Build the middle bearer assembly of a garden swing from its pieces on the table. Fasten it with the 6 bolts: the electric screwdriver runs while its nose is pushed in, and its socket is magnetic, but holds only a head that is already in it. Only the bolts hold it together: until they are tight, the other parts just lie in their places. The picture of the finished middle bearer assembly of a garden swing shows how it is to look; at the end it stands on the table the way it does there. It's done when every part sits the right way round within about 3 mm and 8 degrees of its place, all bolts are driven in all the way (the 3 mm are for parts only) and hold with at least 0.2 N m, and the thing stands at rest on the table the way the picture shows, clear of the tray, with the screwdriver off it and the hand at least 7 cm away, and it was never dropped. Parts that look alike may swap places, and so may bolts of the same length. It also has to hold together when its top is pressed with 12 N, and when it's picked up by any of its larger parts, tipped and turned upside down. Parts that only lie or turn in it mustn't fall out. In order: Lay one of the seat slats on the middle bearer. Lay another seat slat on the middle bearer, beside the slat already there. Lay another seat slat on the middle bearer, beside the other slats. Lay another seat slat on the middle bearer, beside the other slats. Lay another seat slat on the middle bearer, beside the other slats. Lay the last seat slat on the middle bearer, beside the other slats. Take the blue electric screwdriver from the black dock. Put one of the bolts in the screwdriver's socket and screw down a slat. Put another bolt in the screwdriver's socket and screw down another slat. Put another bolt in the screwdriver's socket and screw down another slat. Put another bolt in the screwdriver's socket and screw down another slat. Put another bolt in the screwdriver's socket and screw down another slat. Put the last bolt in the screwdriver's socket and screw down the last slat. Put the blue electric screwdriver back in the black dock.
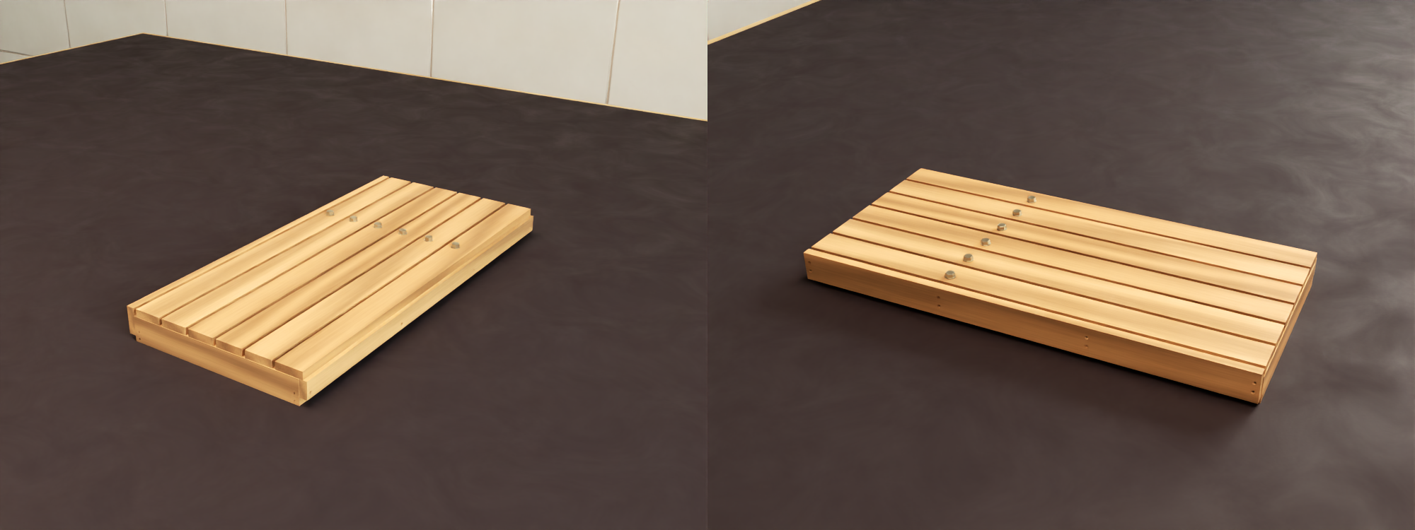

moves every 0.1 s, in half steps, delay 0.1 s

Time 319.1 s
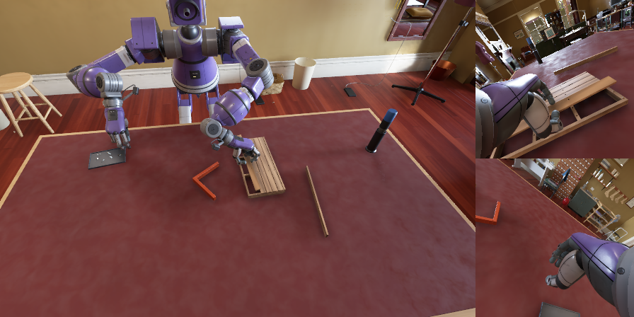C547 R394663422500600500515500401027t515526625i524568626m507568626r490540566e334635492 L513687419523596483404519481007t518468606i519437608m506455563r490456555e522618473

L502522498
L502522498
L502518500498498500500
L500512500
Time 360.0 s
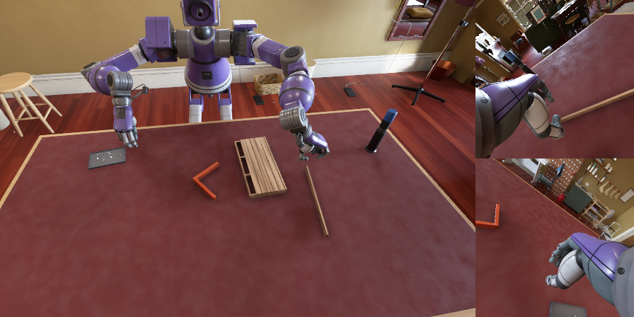C547 R401663425500600500507500400027t515526625i524568626m507568626r490540566e347635500 L571667406500600500402500482018t517476606i517429608m506457574r490460566e555607475

B509536476
B509535477
B509534477
B508531478
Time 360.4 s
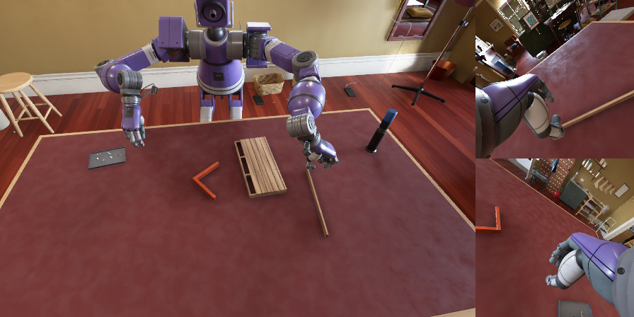C547 R407663426500600500500500400027t515526625i524568626m507568626r490540566e359635505 L576668395500600500401500489018t517476606i517429608m506457574r490460566e565607466

B507528481
B506525483
B505521486
B504517489
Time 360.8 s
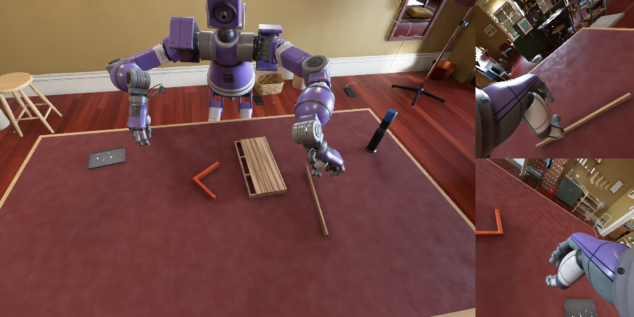C547 R412663427500600500493500400027t515526625i524568626m507568626r490540566e369635509 L579668386499600500400499496018t517476606i517429608m506457574r490460566e572607457

B503512492
B502506495
hold
hold
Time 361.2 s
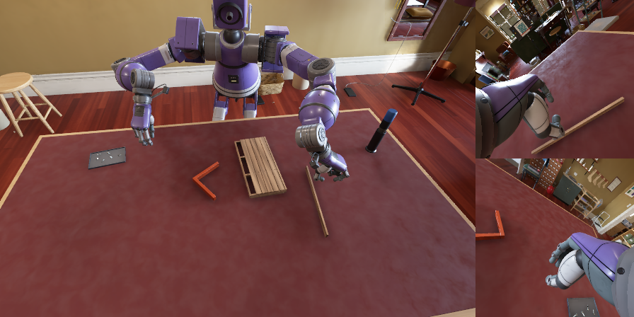C547 R415663428500600500491500400027t515526625i524568626m507568626r490540566e373635510 L580668381499600500400499498018t517476606i517429608m506457574r490460566e575607453

hold
hold
hold
hold
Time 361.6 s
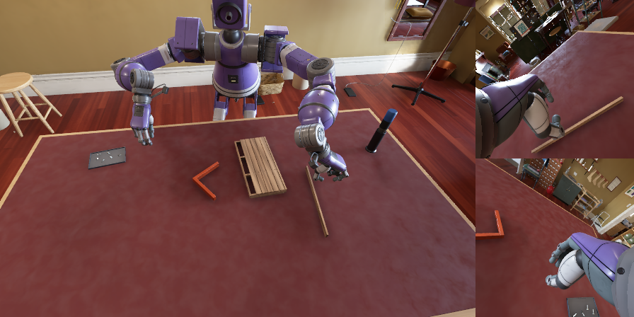C547 R414663428500600500491500400027t515526625i524568626m507568626r490540566e373635510 L579668382500600500400500498018t517476606i517429608m506457574r490460566e575607453

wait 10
L500502500
L498512498
L494528498
L492548497500502500500
L492562495
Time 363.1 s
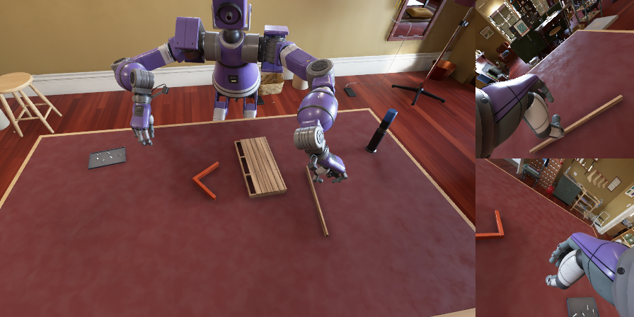C547 R414663428500600500491500400027t515526625i524568626m507568626r490540566e373635510 L579671381499600500400499498018t517476606i517429608m506457574r490460566e574609453

L492568495
L492568495
L494558496
L498542498
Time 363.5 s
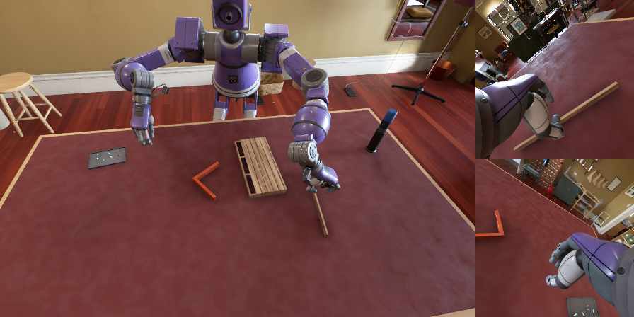C547 R414663428500600500491500400027t515526625i524568626m507568626r490540566e373635510 L577685380499600500400499499018t517476606i517429608m506457574r490460566e570617451

L500534500
L500528502
L500524502e496506498
L500520502
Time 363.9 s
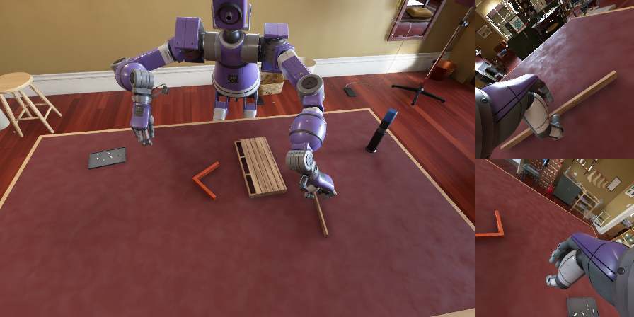C547 R414663428500600500491500400027t515526625i524568626m507568626r490540566e373635510 L577693380499600500400499499018t517476606i517429608m506457574r490460566e568622450

L500512500
L500504500
hold
hold
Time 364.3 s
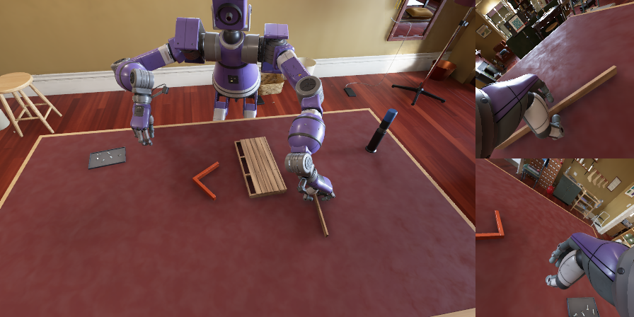C547 R414663428500600500491500400027t515526625i524568626m507568626r490540566e373635510 L577696380499600500400499499018t517476606i517429608m506457574r490460566e567623450

hold
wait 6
L506500500
L510500501
L514500501
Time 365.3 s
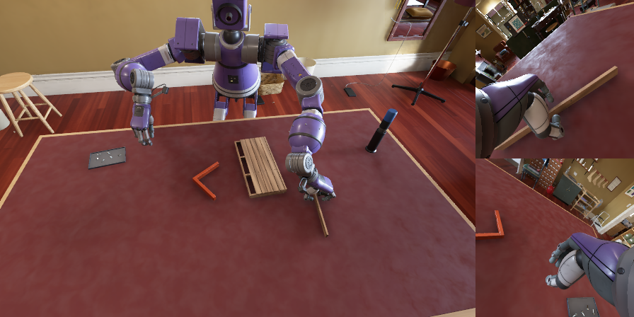C547 R414663428500600500491500400027t515526625i524568626m507568626r490540566e373635510 L577696380499600500400499499018t517476606i517429608m506457574r490460566e568623450

L518500501
L518498501
L514498499
L500498500
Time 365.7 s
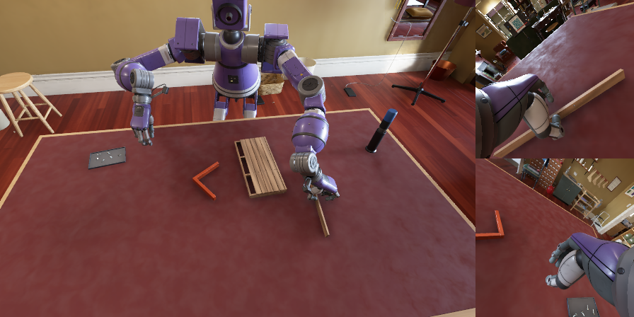C547 R414663428500600500491500400027t515526625i524568626m507568626r490540566e373635510 L581696381499600500400499499018t517476606i517429608m506457574r490460566e569623451

L488500501
L490500499
hold
L498500500
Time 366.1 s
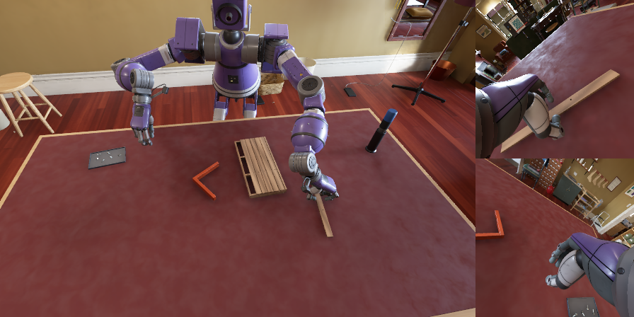C547 R414663428500600500491500400027t515526625i524568626m507568626r490540566e373635510 L580696380500600500400500499018t517476606i517429608m506457574r490460566e569623451

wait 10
L502504500
L502508498
L502512498
L502514500500502500500
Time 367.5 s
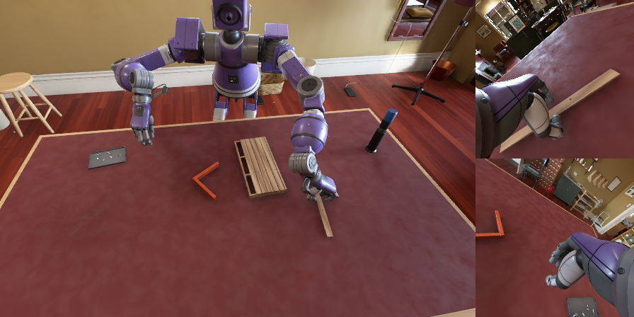C547 R414663428500600500491500400027t515526625i524568626m507568626r490540566e373635510 L580697380499600500400499499018t517476606i517429608m506457574r490460566e568624451

L500510500
hold
hold
hold
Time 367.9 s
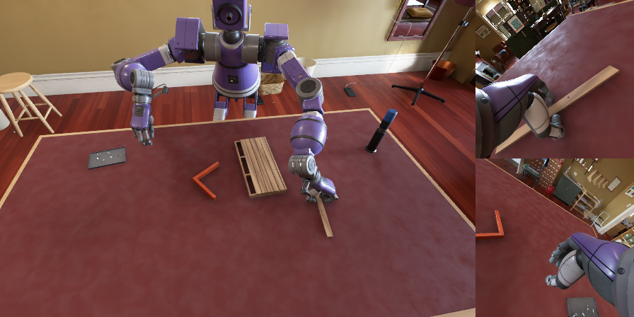C547 R414663428500600500491500400027t515526625i524568626m507568626r490540566e373635510 L580699380499600500400499500018t517476606i517429608m506457574r490460566e568625451

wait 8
L500504500
L500506500
L500506500
hold
